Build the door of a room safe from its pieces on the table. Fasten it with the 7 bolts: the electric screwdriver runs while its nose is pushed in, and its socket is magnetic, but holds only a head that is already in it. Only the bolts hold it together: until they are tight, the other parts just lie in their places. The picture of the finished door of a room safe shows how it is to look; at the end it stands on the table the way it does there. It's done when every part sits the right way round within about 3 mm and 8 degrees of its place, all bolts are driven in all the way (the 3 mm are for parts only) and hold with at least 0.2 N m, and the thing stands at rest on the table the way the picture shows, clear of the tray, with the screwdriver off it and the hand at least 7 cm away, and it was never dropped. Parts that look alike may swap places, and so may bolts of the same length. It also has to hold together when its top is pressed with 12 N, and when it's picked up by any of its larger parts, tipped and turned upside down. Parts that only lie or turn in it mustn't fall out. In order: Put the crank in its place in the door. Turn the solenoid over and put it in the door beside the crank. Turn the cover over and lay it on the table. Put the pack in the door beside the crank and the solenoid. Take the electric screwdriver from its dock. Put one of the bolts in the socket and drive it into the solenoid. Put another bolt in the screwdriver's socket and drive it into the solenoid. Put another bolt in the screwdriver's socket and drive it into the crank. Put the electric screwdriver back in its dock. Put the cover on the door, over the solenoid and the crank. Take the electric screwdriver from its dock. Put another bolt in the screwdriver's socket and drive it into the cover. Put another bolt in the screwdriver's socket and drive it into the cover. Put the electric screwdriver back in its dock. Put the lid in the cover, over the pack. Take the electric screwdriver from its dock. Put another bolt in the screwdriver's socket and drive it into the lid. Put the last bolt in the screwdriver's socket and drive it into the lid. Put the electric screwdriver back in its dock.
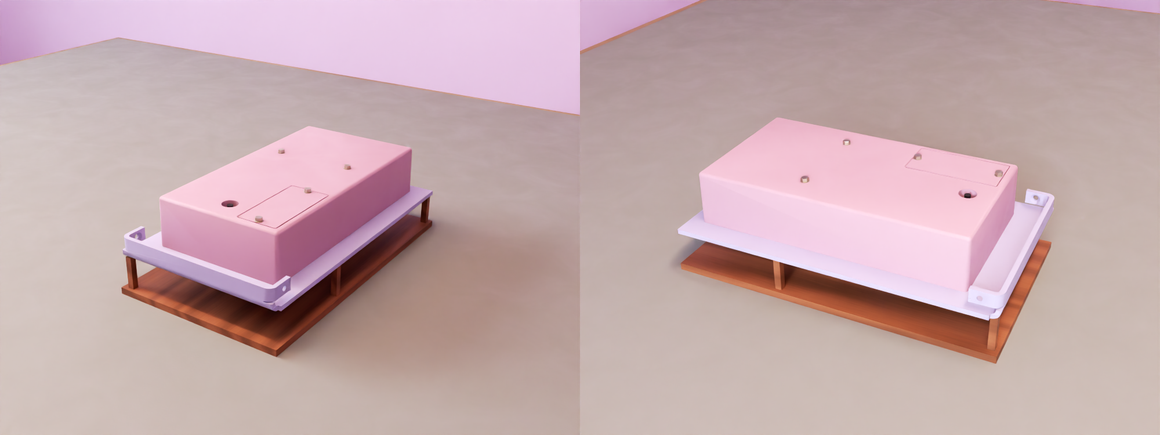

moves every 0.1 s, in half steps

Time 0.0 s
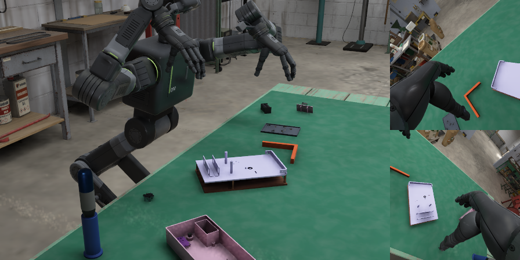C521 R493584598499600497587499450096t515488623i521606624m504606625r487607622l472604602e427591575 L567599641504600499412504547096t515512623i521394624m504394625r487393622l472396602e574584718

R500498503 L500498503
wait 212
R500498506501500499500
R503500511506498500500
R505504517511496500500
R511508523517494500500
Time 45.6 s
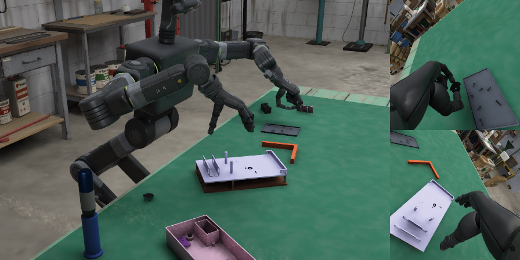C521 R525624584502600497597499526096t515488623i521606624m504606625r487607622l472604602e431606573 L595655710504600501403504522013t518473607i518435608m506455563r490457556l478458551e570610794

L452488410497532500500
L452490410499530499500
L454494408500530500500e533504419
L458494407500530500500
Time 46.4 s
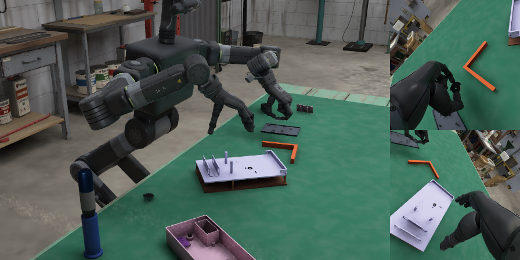C521 R525624584502600497597499526096t515488623i521606624m504606625r487607622l472604602e431606573 L579652672503600499420503560013t518473607i518435608m506455563r490457556l478458551e582612763

L459492414499530499500
L457492417499530499500
L457492417497530500500e500496422
L455490413499528501500
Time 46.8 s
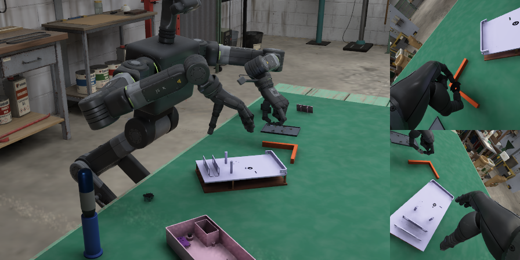C521 R525624583502600497597499526096t515488623i521606624m504606625r487607622l472604602e431606573 L572651657504600498433504574013t518473607i518435608m506455563r490457556l478458551e583612748

L454492408499528501500t499495497
L454490408499526499500
L455492410499526499500
L458494410499526499500t500495498i501507497e476494417
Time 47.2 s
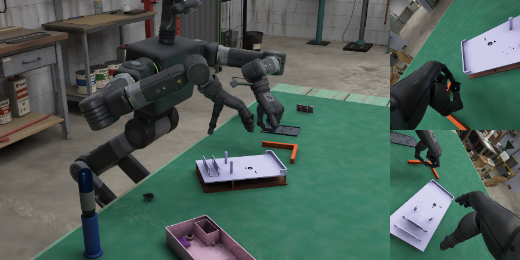C521 R525624583502600497597499526096t515488623i521606624m504606625r487607622l472604602e431606573 L564650639503600498447504585013t517472606i518434608m506455563r490457556l478458551e580611731

L462496409499526501500
L464500410497524500500
L464502413497522500500
L461502413497522500500
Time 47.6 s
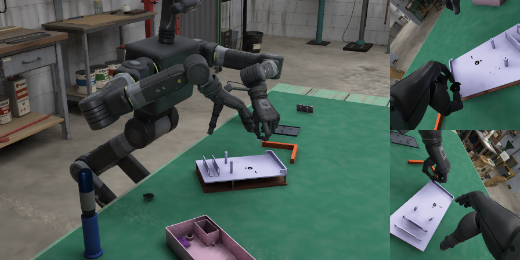C521 R525624583502600497597499526096t515488623i521606624m504606625r487607622l472604602e431605573 L556650620502600497463504593013t517472607i518435608m506455563r490457556l478458551e574611715

L460502411499520501500e455490421
L458508413499518501500e451476423
L461514421499516499500
L470522443499512499500
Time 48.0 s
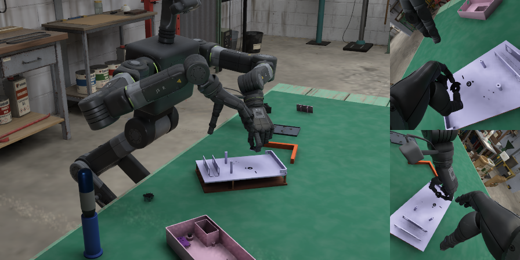C521 R525624583502600497597499526096t515488623i521606624m504606625r487607622l472604602e431605574 L548651602501600497476503597013t517472607i518435608m506455563r490457556l478458551e565608700

L481528466
L492536489497502500500
L497542500e496520496
L500542506
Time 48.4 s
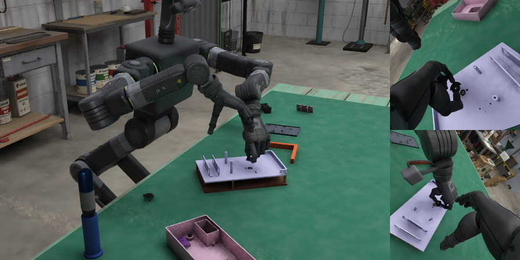C521 R525624583502600497597499526096t515488623i521606624m504606625r487607622l472604602e431605573 L545659595502600496480504598013t517472607i518435608m506455563r490457556l478458551e562612696

L500532503
L500516503
hold
L500498503
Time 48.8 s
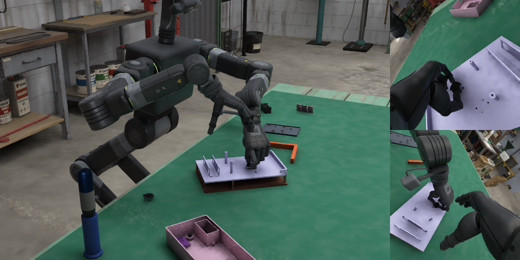C521 R525624583502600497597499526096t515488623i521606624m504606625r487607622l472604602e431605573 L545663595502600496480504598013t517472607i518435608m506455563r490457556l478458551e562614697

hold
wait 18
L500500503499498501500
L501504504496492504500
L503508506494488506500
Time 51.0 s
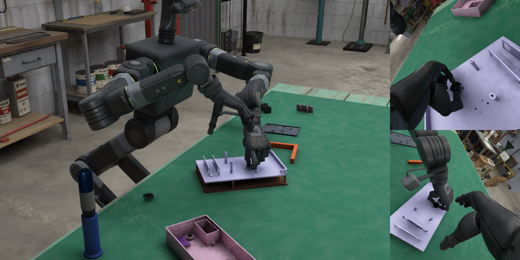C521 R525624583502600497597499526096t515488623i521606624m504606625r487607622l472604602e431606573 L545664596500600494477506597013t517472607i518435608m506455563r490457556l478458551e562615697

L503510506496488504500
L503508506498492504500
hold
hold
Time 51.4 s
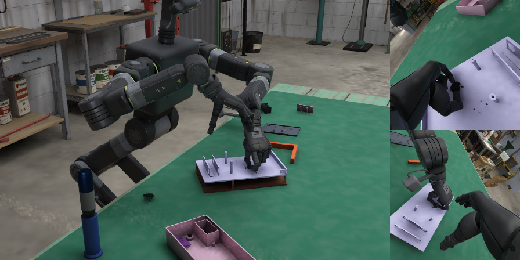C521 R525624584502600497597499526096t515488623i521606624m504606625r487607622l472604602e431605573 L546665596498600493472506596013t517472607i518435608m506455563r490457556l478458551e562616698

hold
hold
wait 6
L501498501
hold
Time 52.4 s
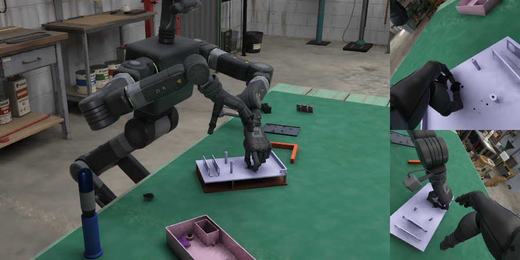C521 R525624583502600497597499526096t515488623i521606624m504606625r487607622l472604602e431606573 L546665596498600493472506596013t517472607i518435608m506455563r490457556l478458551e562616698

hold
L498500504
hold
L497498506
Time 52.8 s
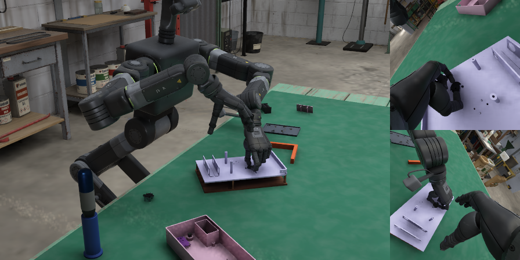C521 R525624583502600497597499526096t515488623i521606624m504606625r487607622l472604602e431606573 L546665596498600493472506596013t517472606i518434608m506455563r490457556l478458551e562616698

L496498504
hold
L497500500
L499500499
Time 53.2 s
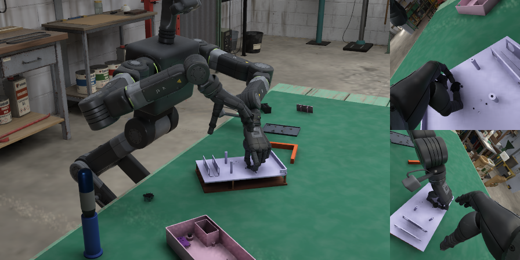C521 R525624584502600497597499526096t515488623i521606624m504606625r487607622l472604602e431606573 L546666596498600493472506596013t517472607i518435608m506455563r490457556l478458551e562616698

hold
L501498499
L503498500
hold
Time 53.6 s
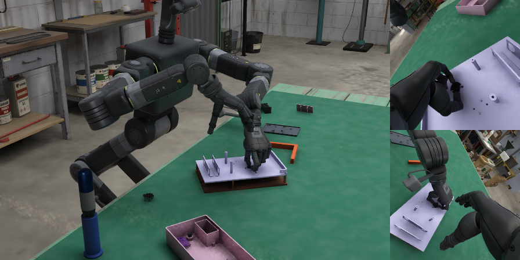C521 R525624584502600497597499526096t515488623i521606624m504606625r487607622l472604602e431606573 L546665596498600493472506596013t517473607i518435607m506455563r490457556l478458551e562616698

L500500503
L500500503499502499500
L500498503499506499500
L500498503500508500500
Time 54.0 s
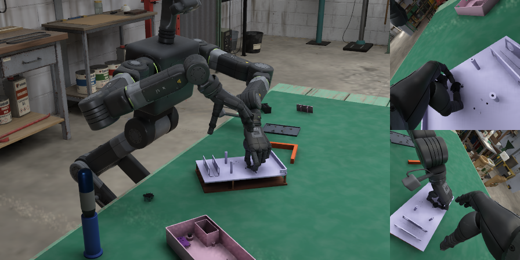C521 R525624583502600497597499526096t515488623i521606624m504606625r487607622l472604602e431606573 L546665596498600493475507596013t517473607i518435607m506455563r490457556l478458551e562616698

L500498503500506500500
hold
hold
hold
Le456616498
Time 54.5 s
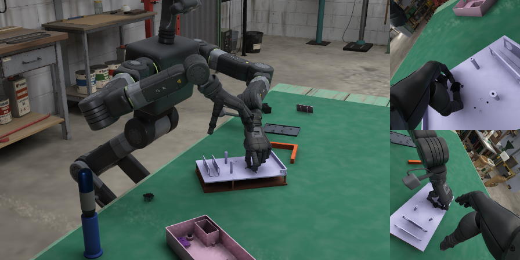C521 R525624583502600497597499526096t515488623i521606624m504606625r487607622l472604602e431606573 L546665596498600493476506597013t517473607i518435607m506455563r490457556l478458551e563617698

Lt500496498i501505498
Lt500499499i500502499
Lt500501500i500499500
Lt500502500
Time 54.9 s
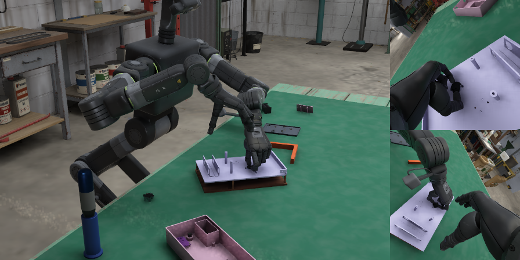C521 R525624583502600497597499526096t515488623i521606624m504606625r487607622l472604602e431605573 L546665596498600493476506597013t517473607i518435607m506455563r490457556l478458551e557631698

Lt500503500i500498500
Lt500503500i500497500
Lt499505500i499493500m500501505r500502503l500502504
L499498501m500502507r500503504l500501503
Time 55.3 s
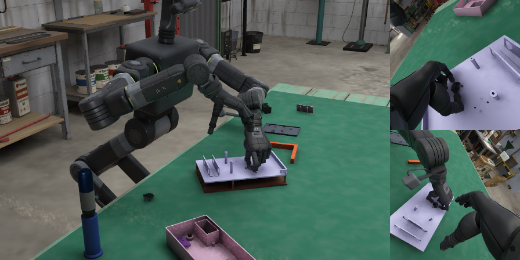C521 R525624583502600497597499526096t515488623i521606624m504606625r487607622l472604602e431605573 L546666596498600493476506597018t517477607i518431608m506455563r490457557l478458551e557631698

Lm500501508r500502506l501502506
Lm500500506l500501503
Lm500500505l500500503
Lr500500502l500500502
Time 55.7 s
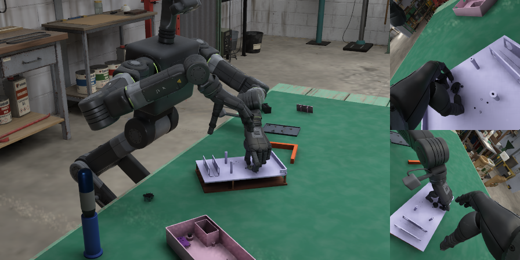C521 R525624583502600497597499526096t515488623i521606624m504606625r487607622l472604602e431605573 L546666596498600493476506597023t516479607i517427608m506456572r490459562l478460557e557631698

Lr500500502
Lr500500502
Lr500500502l500500501
Lr500500502
hold
Ll501501501
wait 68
Lt501497500i500502500
L500498503t500497499
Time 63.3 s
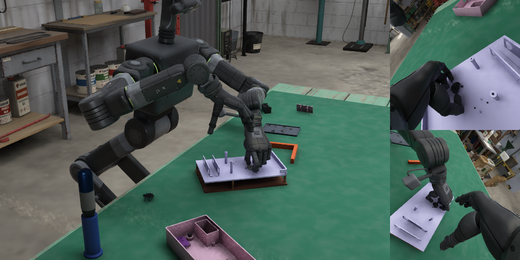C521 R525624583502600497597499526096t515488623i521606624m504606625r487607622l472604602e431605573 L546666596498600493476506597022t516479607i517427608m506457574r490460566l479461560e557631698

L500500503t500495499i500504499m500500498r500500498l500499498e506490500
Lt501494498i501506498m500500497r500500497l500500497
Lt501494499m500500497l501500497
Lt500502501i499498501m500500502r500500502l500500502
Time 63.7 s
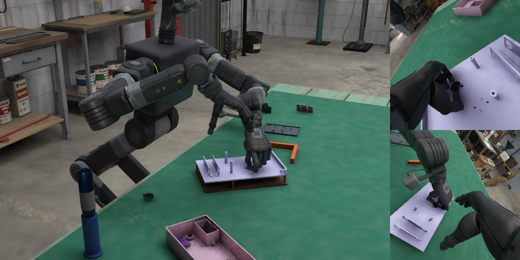C521 R525624583502600497597499526096t515488623i521606624m504606625r487607622l472604602e431606573 L546666596498600493476506597013t517473605i518433606m506457571r490460564l479461557e558630698

Lt500503501i500499502
Li500500501r500500502l500500502
Lt500498499i501504499m500500499r500500499l500500499
Lt500495499i501506498m500500497r500500497l500500497
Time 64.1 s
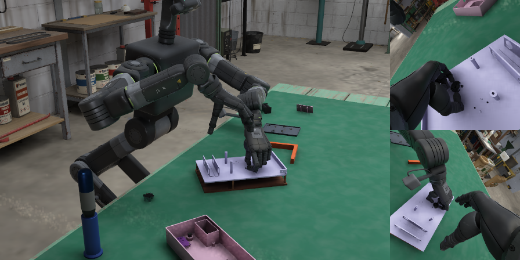C521 R525624583502600497597499526096t515488623i521606624m504606625r487607622l472604602e431606573 L546666596498600493476506597015t517475606i518433607m506457574r490460566l479461559e558630698

Lr500500497l501500497
Lt500495499i500504499m500500497r500500497
Lt500496499i500504499m500500497r500500497l501499498
Lt500496499m500500497r500500497l500500498
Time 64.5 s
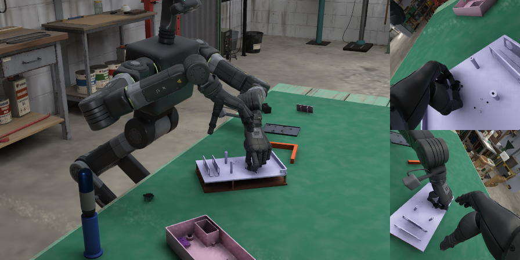C521 R525624583502600497597499526096t515488623i521606624m504606625r487607622l472604602e431606573 L546666596498600493476506597007t517470605i518438606m506457570r490460563l479461556e558630698

Lt501498500i500502500m500500497r500500497l500500498
Lt501497500i500503500m500500497r500500497l500500498
Lt501497500i501504500m500500497l500499498
Lt500496499m500500497r500499497l500499498
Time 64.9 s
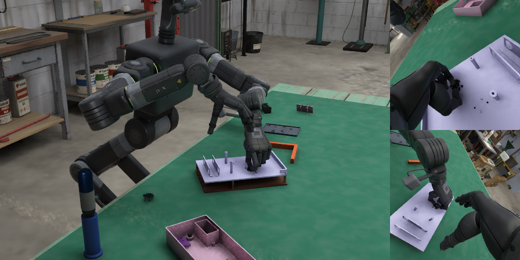C521 R525624583502600497597499526096t515488623i521606624m504606625r487607622l472604602e431606573 L546666596498600493476506597001t518466605i519442605m507457566r490460559l479460553e558630698

Lt500496499i500504500
Lt500496499i500503500m500499498l500499499
Li500503500r499499499l500499499
L500498503t500496499i500503500
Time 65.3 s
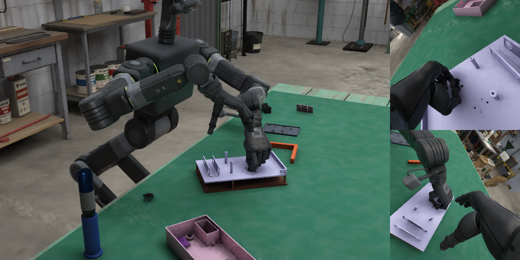C521 R525624583502600497597499526096t515488623i521606624m504606625r487607622l472604602e431606573 L546666596498600493476507597000t518463604i519446605m507456563r490459557l479459552e558630698

Lm500499499r499499499
Lt500496499i500502500r500498499
Lt500498500i500501501
Li500500501m500500501r500499500
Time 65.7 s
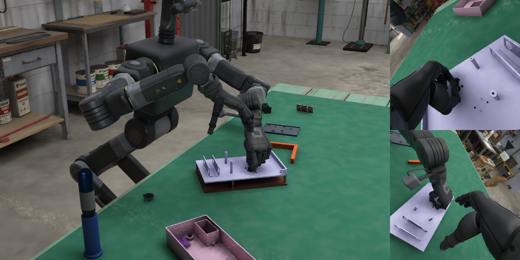C521 R525624583502600497597499526096t515488623i521606624m504606625r487607622l472604602e431606573 L546666596498600493476507597000t517461605i519448605m507455562r490457556l478459551e558630698

Lt501500501i500500502m500500502r500501502l500500501
Lt500501501i499497502m500501504r500501503l500501502
Lt500502501i499495502m500501510r500502509l501502508
Lt500502501i499493502r500502508l501502507
L500496503
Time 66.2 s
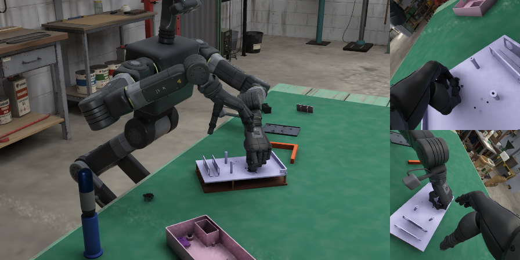C521 R525624583502600497597499526096t515488623i521606624m504606625r487607622l472604602e431606573 L546666596498600493476506597000t518462606i519444607m507457571r490459564l479461558e558630698

L500496503i499497502r500500502
Lm500500502r500500501l500500501
Li500501500
hold
Li500501500
L497498503
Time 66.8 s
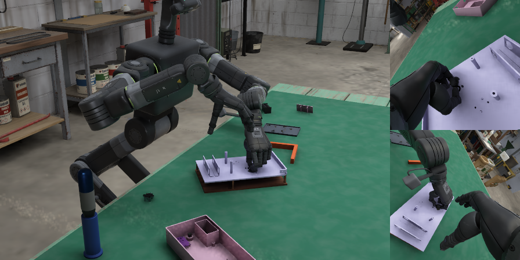C521 R525624583502600497597499526096t515488623i521606624m504606625r487607622l472604602e431606573 L546666596498600493476506597000t518463606i518442608m507456574r490460566l479461560e558630698

L494500503
Le501492499
hold
hold
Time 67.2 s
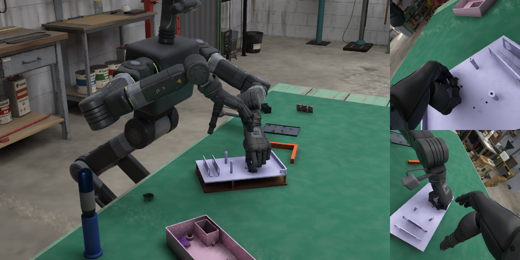C521 R525624584502600497597499526096t515488623i521606624m504606625r487607622l472604602e431606573 L545666596498600493476507597000t518463606i518443608m507456574r490460566l479461560e559629698

hold
hold
hold
hold
hold
hold
Lt499501500
hold
hold
hold
Lt501500500
hold
hold
hold
hold
Lt500499501
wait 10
Lt500501500
hold
Lt499501500
L500500503
hold
hold
L500500503
Lt500500501
hold
hold
hold
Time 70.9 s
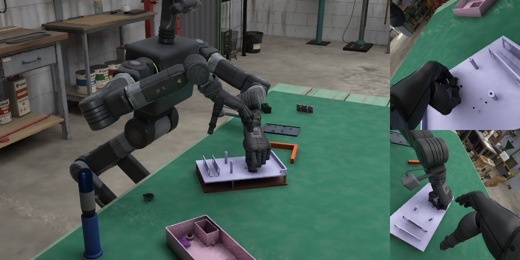C521 R525624583502600497597499526096t515488623i521606624m504606625r487607622l472604602e431606573 L545666596498600493476507597000t517463606i518443608m507456574r490460566l479461560e559629698

Lt501501501
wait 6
L500498503
L499492501e503488497
L501484499t501506501i499494500e506476494
L507472493t500512501i498489500e507460490
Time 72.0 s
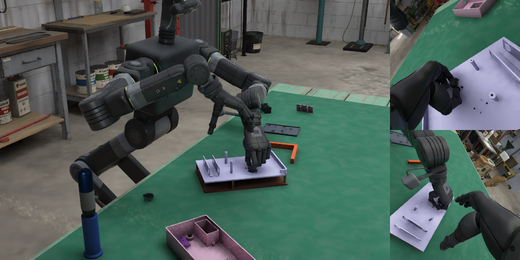C521 R525624583502600497597499526096t515488623i521606624m504606625r487607622l472604602e431606573 L545664596498600493476506597003t518466607i518440608m507456575r490460566l479461560e560627698

L512466489t499515500i498485499e505454487
L510466487499500501500
L506474492t499506499e497470489
L502486496i500498500
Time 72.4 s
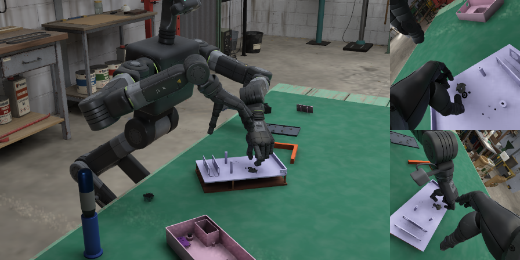C521 R525624583502600497597499526096t515488623i521606624m504606625r487607622l472604602e431606573 L547659593498600493476506597022t517479607i517427607m507456575r490460566l479461560e560620696

hold
hold
hold
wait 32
L500498503500504500500
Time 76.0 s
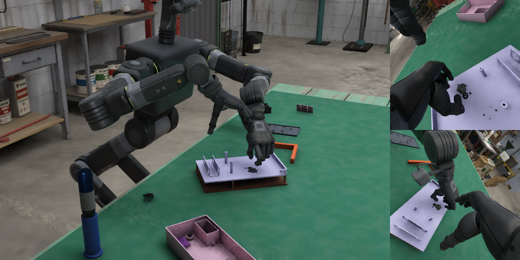C521 R525624583502600497597499526096t515488623i521606624m504606625r487607622l472604602e431606573 L547659593498600493476507597023t517479606i517427607m507456575r490460566l479461560e560618696

L499498501501512499500e500484497
L497500500500520497500e503476497
L497502500500530497500e502472496
L497504500500536497500
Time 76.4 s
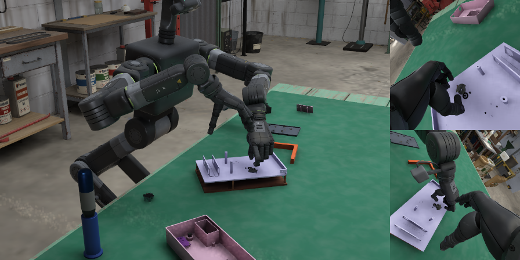C521 R525624583502600497597499526096t515488623i521606624m504606625r487607622l472604602e431606573 L547659592498600493489506599023t517479606i517427607m507456575r490460566l479461560e561615696

L497502500502540496500e493492490
L496504498502542496500e489492486
L497504497502540496500
L496506498500538497500
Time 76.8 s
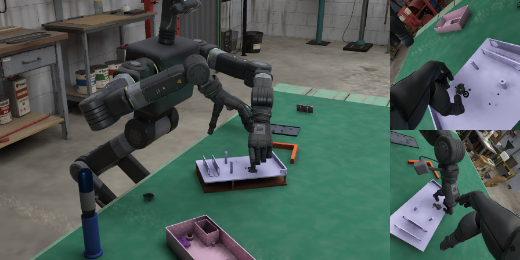C521 R525624583502600497597499526096t515488623i521606624m504606625r487607622l472604602e431606573 L547660592499600495513505599023t517479606i517427607m507456575r490460566l479461560e559613694

L496512501500536497500e476510481
L497518503500530497500
L497522503
L496524504
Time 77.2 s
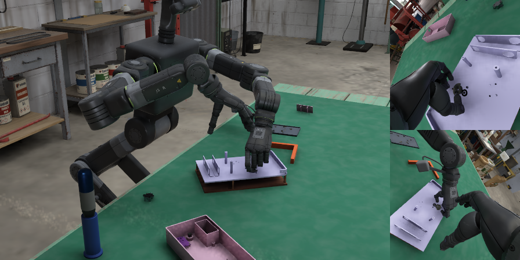C521 R525624583502600497597499526096t515488623i521606624m504606625r487607622l472604602e431605573 L546664591500600496535504593023t517479606i517427607m507456575r490460566l479461560e556616691

hold
hold
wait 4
L500498503
L500500503
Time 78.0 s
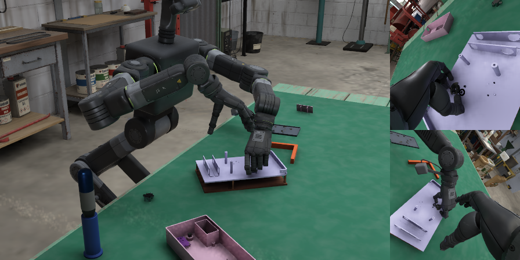C521 R525624583502600497597499526096t515488623i521606624m504606625r487607622l472604602e431605573 L546666591500600495535504594023t517479606i517427607m507456575r490460566l479461560e556617691

hold
L497500503
L497502503
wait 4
Li499499501
hold
hold
L500500503t500499500i500500501
Lt500496500i500503500m500500498r500500499l500500499
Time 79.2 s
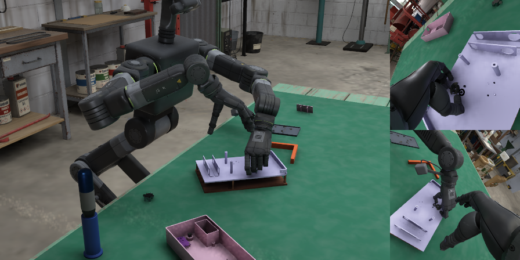C521 R525624583502600497597499526096t515488623i521606624m504606625r487607622l472604602e431605573 L546666591500600495535505594023t517479606i517427607m507456575r490460566l479461560e556617691

L498498504t500494499i501505499m500500497r500500497l500500497
Lt500493498i501506498l501500497
Li501505499m500500497r500500497
L500498503t500496499i500504499m500500497r500500497l501499498
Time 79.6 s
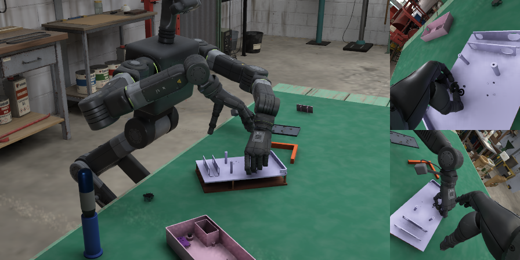C521 R525624583502600497597499526096t515488623i521606624m504606625r487607622l472604602e431605573 L546666591500600495535504594013t517473605i518433606m507456571r490460563l479461557e556617692

Li500503500m500500497l500500498
Lt501496500i501504500m500500497r500500497l500500498
Lt501495499i501505499m500500497r500500497l500500498
L500500503m500500497l500499498
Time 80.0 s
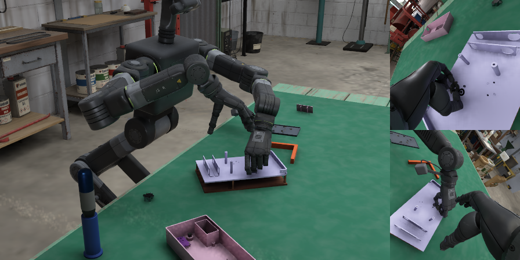C521 R525624584502600497597499526096t515488623i521606624m504606625r487607622l472604602e431605573 L546666591500600495535504594012t517472606i518433607m507456567r490460560l479460554e556617691

Lt501494498i501506498m500500497r500499497l500499498
Lm500500497l500499498
hold
Lm500499498r500499499l500499499
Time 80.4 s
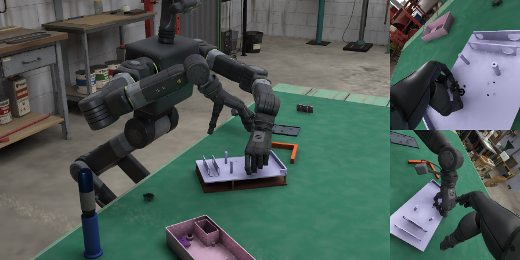C521 R525624583502600497597499526096t515488623i521606624m504606625r487607622l472604602e431605573 L546666591500600495535504594012t517472606i518433607m507456563r490459557l479459551e556617691

hold
Lr499499499
L499498501r499499499
Lt500494499
Lr500499499
hold
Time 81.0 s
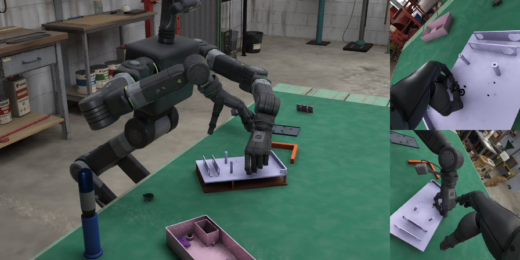C521 R525624583502600497597499526096t515488623i521606624m504606625r487607622l472604602e431605573 L546666591500600495535504594013t517472606i518434607m507455563r490458556l478458551e555617691

L498500504
hold
Lt501494498
Le459584489
